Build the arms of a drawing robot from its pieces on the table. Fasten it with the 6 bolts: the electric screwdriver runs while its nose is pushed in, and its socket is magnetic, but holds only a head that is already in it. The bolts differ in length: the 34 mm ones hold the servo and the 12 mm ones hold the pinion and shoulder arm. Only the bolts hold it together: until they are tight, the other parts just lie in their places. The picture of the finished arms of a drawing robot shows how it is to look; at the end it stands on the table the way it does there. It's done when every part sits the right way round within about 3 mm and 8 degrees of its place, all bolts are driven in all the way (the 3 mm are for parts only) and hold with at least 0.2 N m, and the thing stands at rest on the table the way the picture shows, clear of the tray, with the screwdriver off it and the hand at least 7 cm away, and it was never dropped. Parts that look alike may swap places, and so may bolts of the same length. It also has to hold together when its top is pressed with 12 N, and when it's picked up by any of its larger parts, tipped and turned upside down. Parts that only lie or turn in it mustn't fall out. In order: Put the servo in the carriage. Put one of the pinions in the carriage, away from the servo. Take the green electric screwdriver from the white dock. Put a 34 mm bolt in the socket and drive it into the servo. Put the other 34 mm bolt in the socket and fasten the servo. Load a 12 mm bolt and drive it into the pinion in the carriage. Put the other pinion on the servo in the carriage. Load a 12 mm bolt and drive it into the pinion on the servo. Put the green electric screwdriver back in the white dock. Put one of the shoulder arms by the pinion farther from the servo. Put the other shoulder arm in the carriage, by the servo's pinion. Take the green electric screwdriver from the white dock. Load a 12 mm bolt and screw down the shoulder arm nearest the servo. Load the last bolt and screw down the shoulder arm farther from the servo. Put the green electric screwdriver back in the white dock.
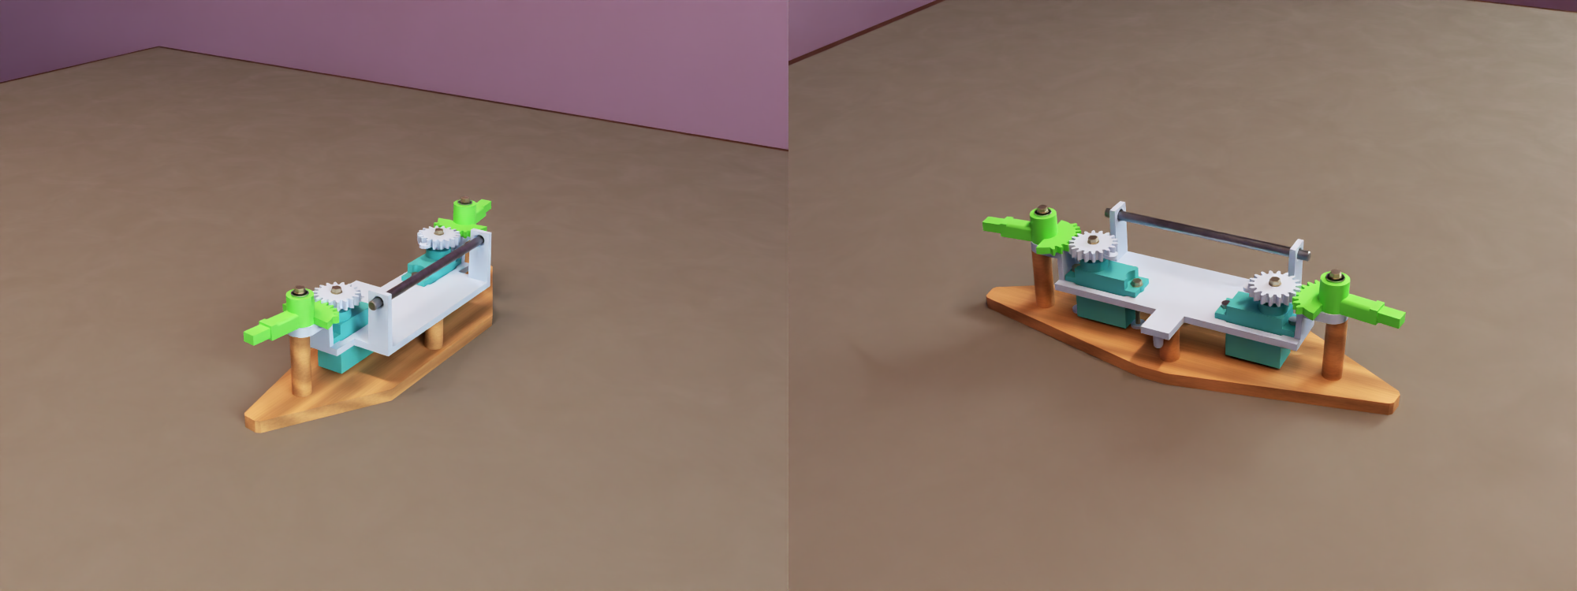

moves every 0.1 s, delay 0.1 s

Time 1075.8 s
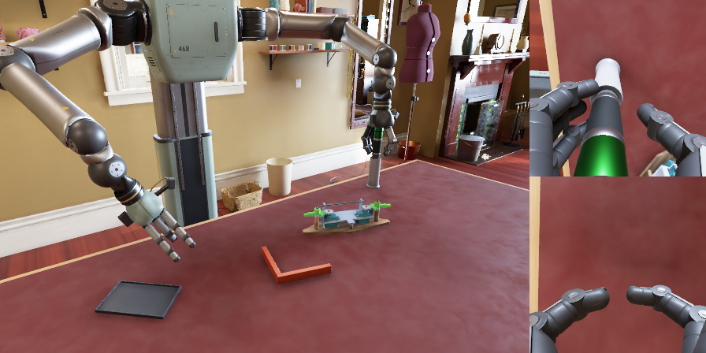C520 R439613441542586528555500417015t500483629i523602629m500516631r477603629e354511455 L602591548501600495554495416054t500531645i523471647m500459647r477471647e573486612

Lt500502500i500498500r500498500
L499497500t500502500i500498500r500498500
L499494500t500502500i500498500r500498500
L499488501t500504500i500496500m500499500r500496500
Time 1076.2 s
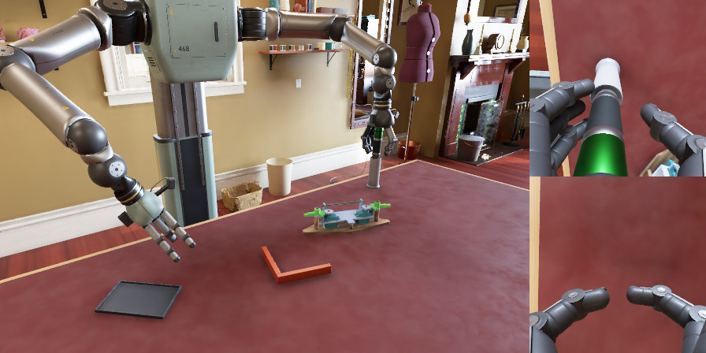C520 R439613441542586528555500417015t500483629i523602629m500516631r477603629e354511455 L602590548501600495554495416056t500533645i523468647m500459647r477468647e573486612

L499481501t500502500i500498500m500501500r500498500
L499471501t500505500i500496500m500498500r500496500
L498460501t500502500i500499500m500500499r500499500e499487505
Re502501499 L499454500t500505500i500496500m500497500r500496500
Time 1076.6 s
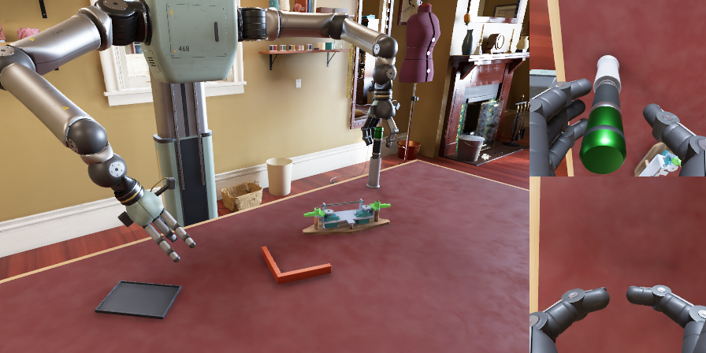C520 R439613441542586528555500417015t500483629i523602629m500516631r477603629e354510455 L602578548502600494554494416060t500537645i523465646m500459647r477465647e572482616

L499452499t500502500i500498500m500499500r500498500e499488502
L500459500t500504500i500495500m500496500r500495500
L500468498t500506500i500494500m500494500r500494500
L499484501t500506500m500495500
